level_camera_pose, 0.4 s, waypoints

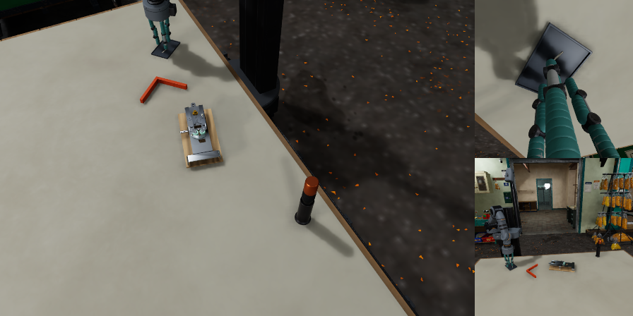R -322 996 1325, -3 100 6, -62 3 -79, 35. Base. Camera 1025, -1 81 59, 100 2 0
R420749581497600506438503421035 B500500500

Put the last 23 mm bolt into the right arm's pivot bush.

R421743577500600500444500417035
